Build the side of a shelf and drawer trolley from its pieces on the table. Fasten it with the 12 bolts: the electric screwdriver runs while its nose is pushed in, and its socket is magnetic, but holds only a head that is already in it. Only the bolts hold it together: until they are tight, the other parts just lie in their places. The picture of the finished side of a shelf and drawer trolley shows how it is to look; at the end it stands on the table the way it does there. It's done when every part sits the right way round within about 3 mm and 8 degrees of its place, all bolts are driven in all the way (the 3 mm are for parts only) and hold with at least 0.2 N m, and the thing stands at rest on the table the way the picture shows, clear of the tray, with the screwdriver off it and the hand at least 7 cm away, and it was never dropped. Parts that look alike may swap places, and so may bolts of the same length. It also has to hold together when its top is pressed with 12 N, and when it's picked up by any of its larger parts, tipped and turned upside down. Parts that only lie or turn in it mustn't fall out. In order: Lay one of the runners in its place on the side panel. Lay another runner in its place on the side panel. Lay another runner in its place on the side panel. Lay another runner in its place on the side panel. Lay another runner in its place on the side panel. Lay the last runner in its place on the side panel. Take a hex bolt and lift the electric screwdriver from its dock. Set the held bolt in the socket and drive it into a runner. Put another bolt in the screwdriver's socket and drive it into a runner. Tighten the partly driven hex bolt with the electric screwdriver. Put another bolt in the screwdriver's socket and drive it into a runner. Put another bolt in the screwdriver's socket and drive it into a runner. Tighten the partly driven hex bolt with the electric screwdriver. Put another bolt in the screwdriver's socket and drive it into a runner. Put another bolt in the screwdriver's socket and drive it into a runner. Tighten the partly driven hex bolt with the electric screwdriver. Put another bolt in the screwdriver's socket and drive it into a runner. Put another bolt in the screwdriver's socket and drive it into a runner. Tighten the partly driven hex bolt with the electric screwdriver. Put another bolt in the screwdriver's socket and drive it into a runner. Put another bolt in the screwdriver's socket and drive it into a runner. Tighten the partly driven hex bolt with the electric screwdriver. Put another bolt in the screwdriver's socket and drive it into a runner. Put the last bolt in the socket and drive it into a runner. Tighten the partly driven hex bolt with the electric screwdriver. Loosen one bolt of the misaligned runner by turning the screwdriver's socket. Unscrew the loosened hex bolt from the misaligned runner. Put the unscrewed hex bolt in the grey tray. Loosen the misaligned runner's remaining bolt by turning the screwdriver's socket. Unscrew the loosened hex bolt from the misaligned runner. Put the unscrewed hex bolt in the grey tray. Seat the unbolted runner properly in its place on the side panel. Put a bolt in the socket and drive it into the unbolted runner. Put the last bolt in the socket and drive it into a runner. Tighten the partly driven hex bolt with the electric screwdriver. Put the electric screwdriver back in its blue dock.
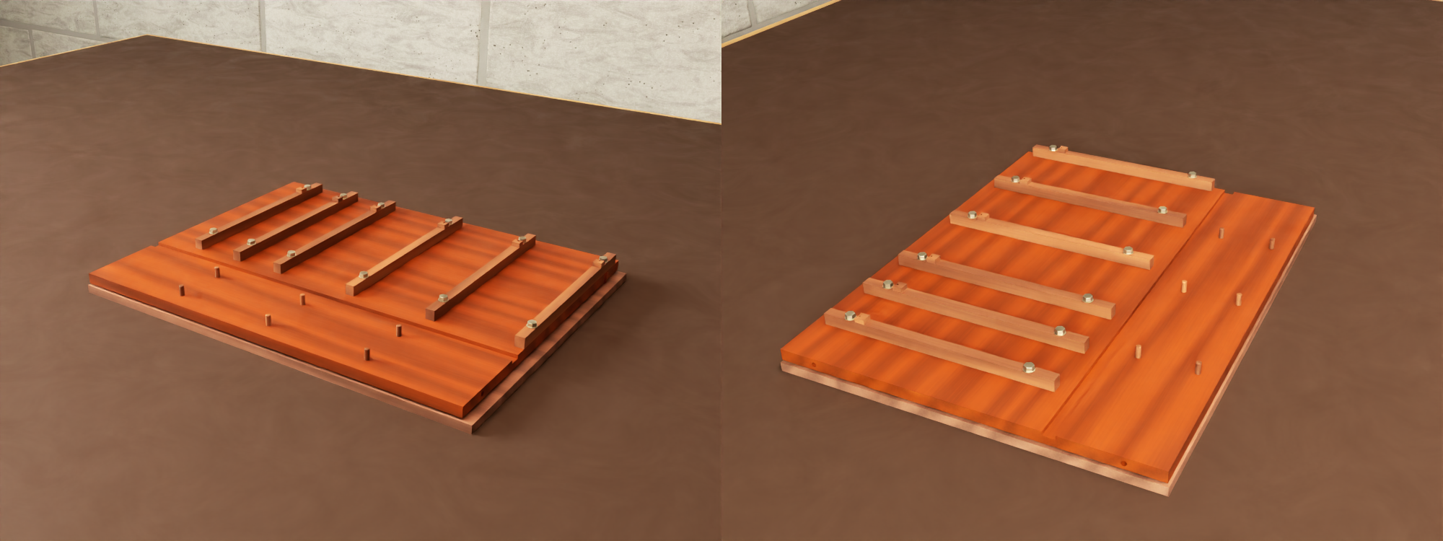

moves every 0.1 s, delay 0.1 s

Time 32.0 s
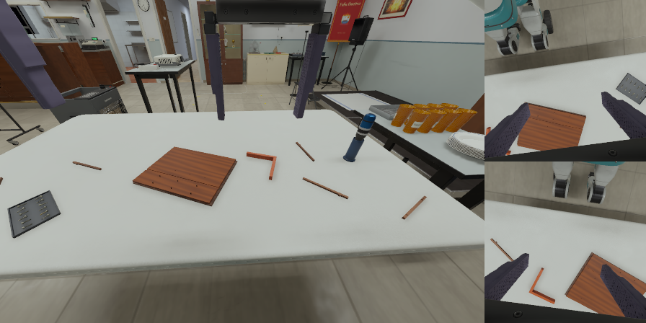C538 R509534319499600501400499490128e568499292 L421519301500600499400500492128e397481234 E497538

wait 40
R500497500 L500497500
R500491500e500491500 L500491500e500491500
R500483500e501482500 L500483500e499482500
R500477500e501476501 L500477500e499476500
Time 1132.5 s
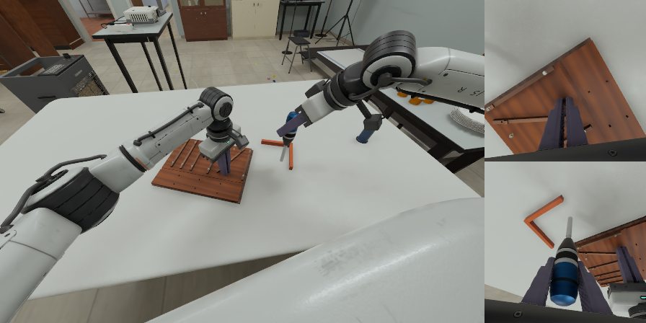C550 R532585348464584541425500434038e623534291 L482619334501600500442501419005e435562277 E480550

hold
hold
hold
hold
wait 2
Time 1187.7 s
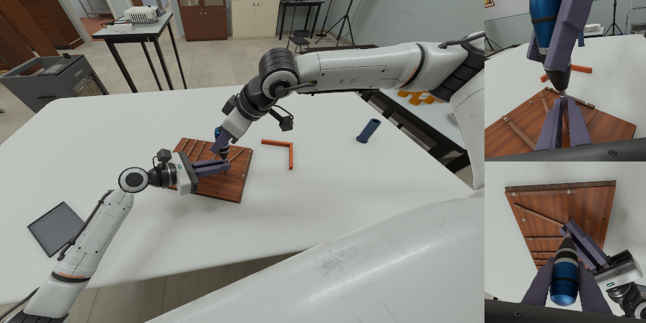C550 R481591337449583520464500407038e589529319 L485611334580534550553501415011e412602232 E480550

R500500499500496500500 L499500500500496500500
R500500499500495500500 L499500500500496500500
R500500499499495500500 L499500500500496499500
R500500499499496500500e501498499 L499500500500496499500
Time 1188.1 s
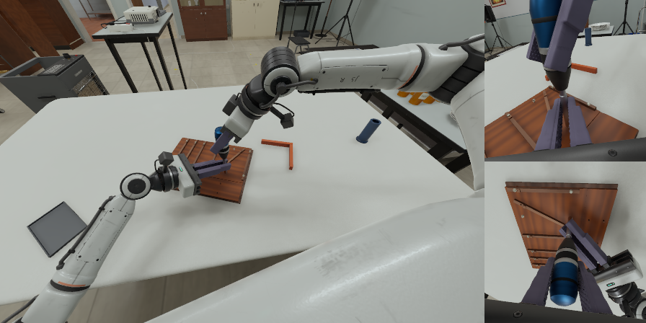C550 R481591337447583516471500404038e590529318 L485611334576534556559501419011e412603230 E480550

R500500499500496500500 L499500500500496500500
R500500499500496500500 L499500500500495500500
R500500500500497500500 L499500501500496500500
hold
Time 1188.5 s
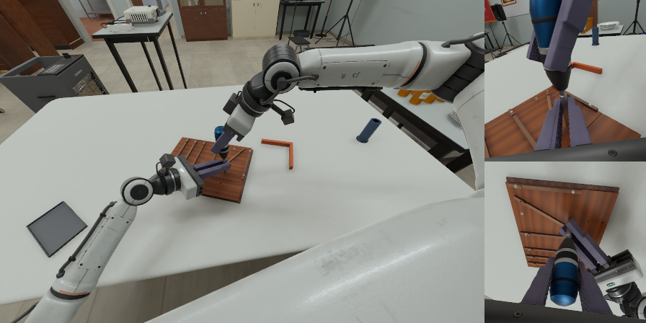C550 R481591337446583513477500403038e590529318 L485611335572534561564501424011e413604227 E480550

R500500500500499500500 L499500500
hold
hold
hold
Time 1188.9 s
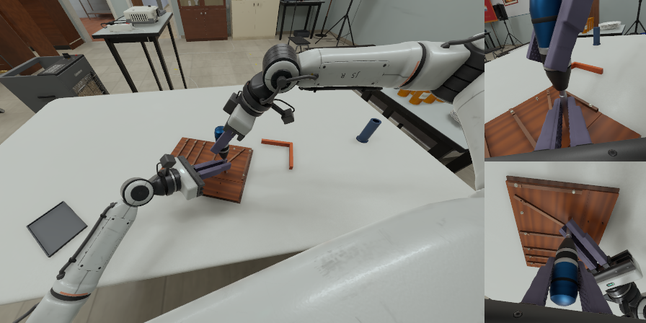C550 R481591337446583512478500402038e590529318 L485611335572534561565501424011e413605227 E480550

hold
hold
hold
hold
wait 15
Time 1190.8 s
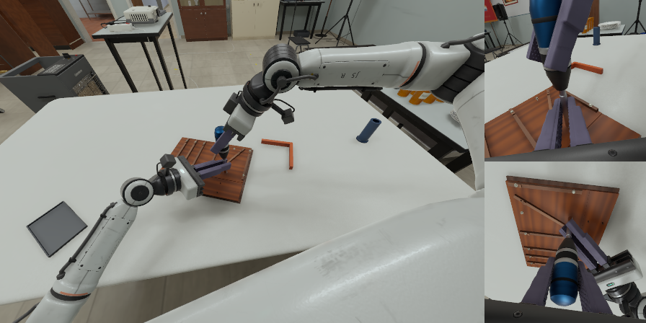C550 R481591337446583512478500402038e590529318 L485611335572534561565501424011e413605227 E480550

hold
hold
hold
hold
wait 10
